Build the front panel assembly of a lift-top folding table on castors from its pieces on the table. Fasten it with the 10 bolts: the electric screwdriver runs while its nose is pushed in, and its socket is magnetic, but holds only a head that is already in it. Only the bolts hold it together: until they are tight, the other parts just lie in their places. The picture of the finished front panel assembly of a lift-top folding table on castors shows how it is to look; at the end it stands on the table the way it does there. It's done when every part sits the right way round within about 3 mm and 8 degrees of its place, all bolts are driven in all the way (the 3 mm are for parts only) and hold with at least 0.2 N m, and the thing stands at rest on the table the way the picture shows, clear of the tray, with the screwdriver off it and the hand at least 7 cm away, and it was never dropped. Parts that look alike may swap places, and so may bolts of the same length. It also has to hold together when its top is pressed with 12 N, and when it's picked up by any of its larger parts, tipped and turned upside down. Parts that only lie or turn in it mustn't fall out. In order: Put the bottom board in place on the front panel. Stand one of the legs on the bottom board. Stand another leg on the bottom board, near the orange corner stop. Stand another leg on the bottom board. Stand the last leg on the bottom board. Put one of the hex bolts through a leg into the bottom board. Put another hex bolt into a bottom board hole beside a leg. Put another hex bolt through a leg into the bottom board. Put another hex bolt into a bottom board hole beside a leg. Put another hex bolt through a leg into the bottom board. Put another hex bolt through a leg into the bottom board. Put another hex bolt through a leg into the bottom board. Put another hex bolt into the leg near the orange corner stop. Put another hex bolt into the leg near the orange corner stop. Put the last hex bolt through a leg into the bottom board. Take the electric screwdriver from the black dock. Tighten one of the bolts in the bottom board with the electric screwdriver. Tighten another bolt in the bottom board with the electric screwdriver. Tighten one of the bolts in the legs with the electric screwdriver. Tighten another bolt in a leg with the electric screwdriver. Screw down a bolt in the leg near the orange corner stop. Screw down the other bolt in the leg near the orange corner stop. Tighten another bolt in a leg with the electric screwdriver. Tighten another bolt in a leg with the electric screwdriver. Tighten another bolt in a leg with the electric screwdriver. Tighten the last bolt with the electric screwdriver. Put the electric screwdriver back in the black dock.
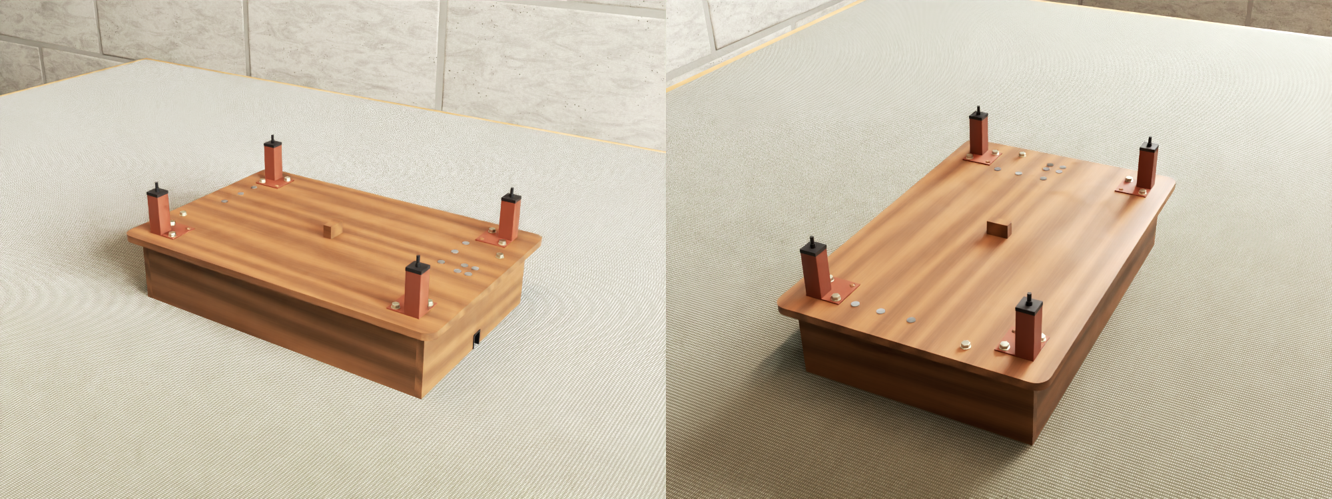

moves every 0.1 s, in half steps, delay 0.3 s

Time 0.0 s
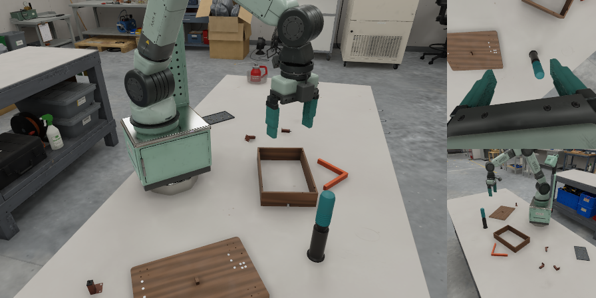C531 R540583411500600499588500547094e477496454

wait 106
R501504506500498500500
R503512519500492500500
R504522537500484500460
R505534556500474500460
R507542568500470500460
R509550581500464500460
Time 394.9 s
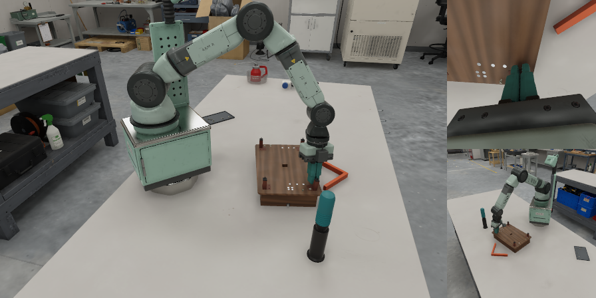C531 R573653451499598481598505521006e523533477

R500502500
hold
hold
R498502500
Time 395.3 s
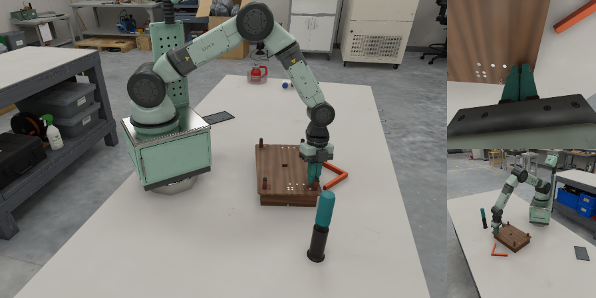C531 R573653451499598481598505521006e523533477

hold
R498502498
hold
R500502498
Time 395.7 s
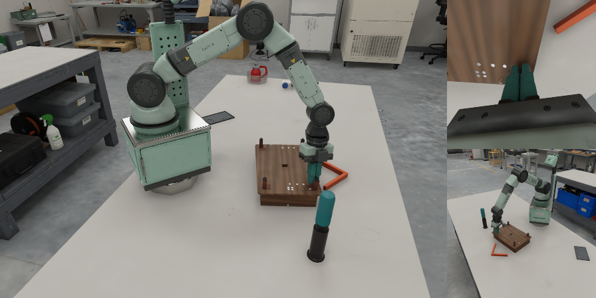C531 R573653451500598481598504521006e523533477

hold
hold
hold
hold
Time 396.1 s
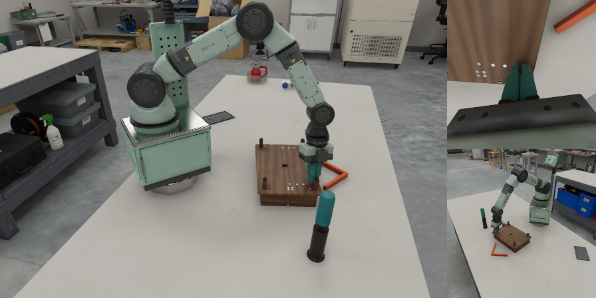C531 R573653451499598481598505521006e523533477

hold
hold
hold
hold
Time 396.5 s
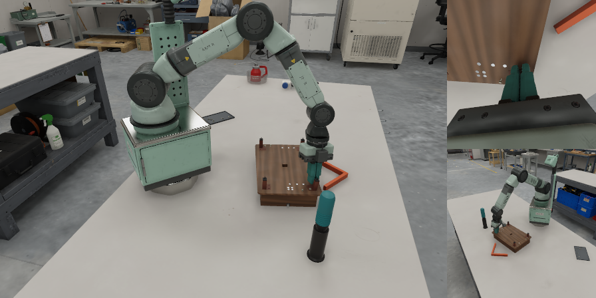C531 R573653451499598481598505521006e523533477

hold
Re503504519
hold
hold
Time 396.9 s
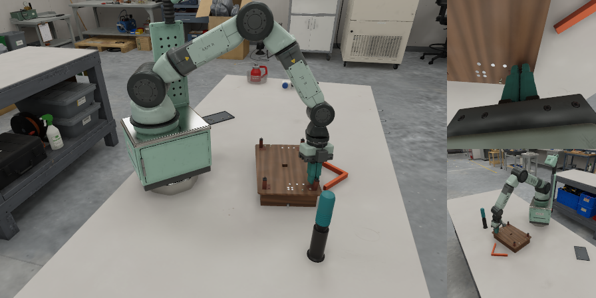C531 R573653451499598481598505521006e523533477

R500502500
hold
hold
hold
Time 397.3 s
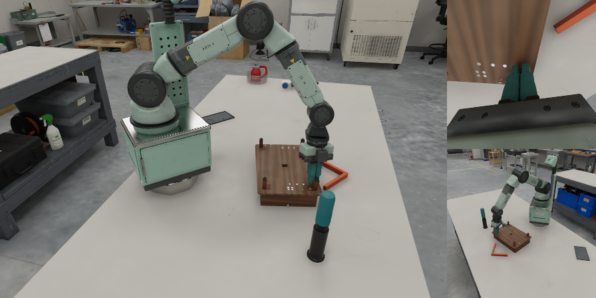C531 R573653451499598481598505521006e524533479

hold
hold
R502502502
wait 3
R502502502
R501502504
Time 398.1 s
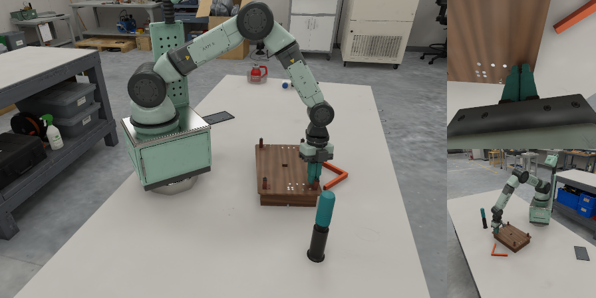C531 R573653451499598481598505521006e524533479

R499502504
R498502502
R498502500
hold
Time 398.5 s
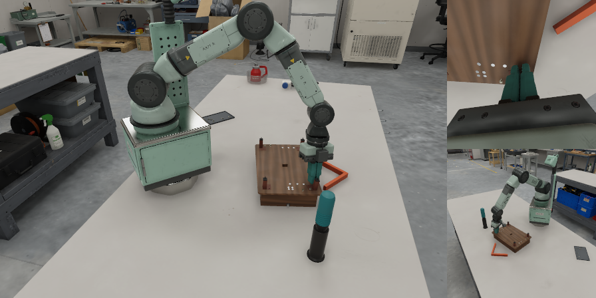C531 R573653451499598481598505521006e524533480

R500502498
hold
R502502498
hold
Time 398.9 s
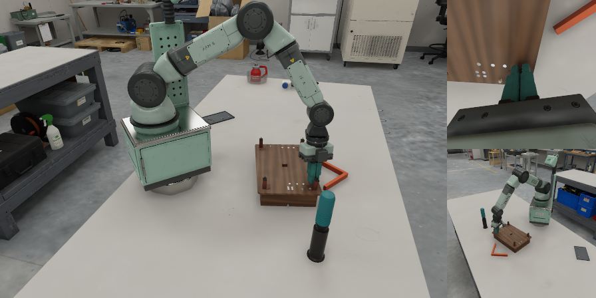C531 R573653451500598481598505521006e524533479

R502502500
hold
R500502502
hold
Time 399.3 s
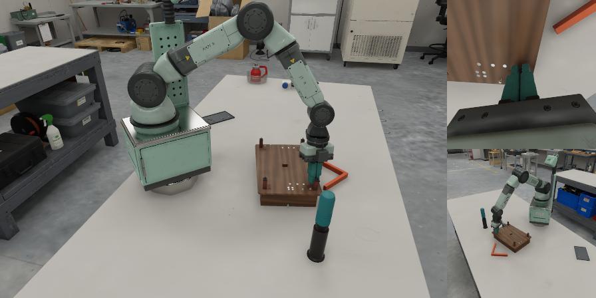C531 R573653451499598481598505521006e524533479

hold
hold
hold
hold
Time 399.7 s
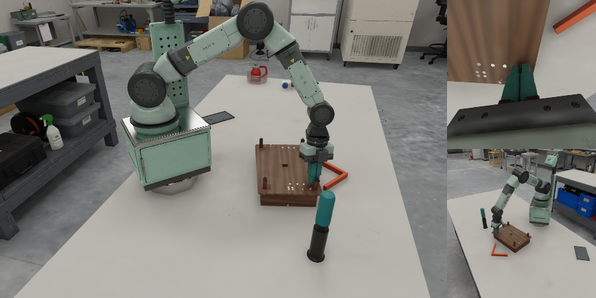C531 R573653451499598481598505521006e524533480

hold
hold
hold
hold
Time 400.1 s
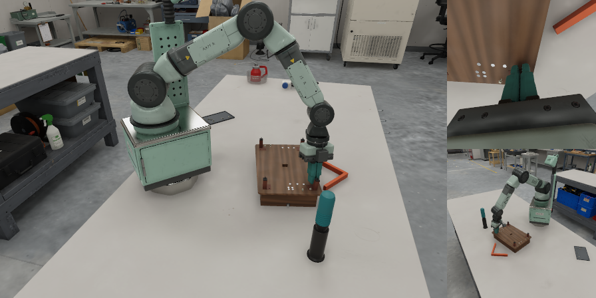C531 R573653451499598481598505521006e524533480

Re501502508
hold
hold
hold
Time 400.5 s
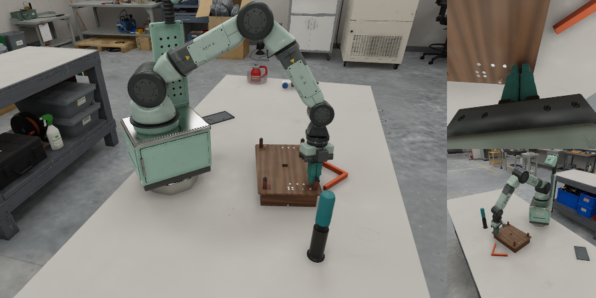C531 R573653451499598481598505521006e524533480

hold
hold
hold
hold
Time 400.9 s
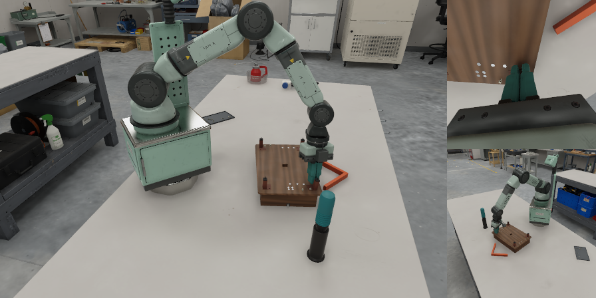C531 R573653451499598481598505521006e524533481

hold
hold
hold
hold
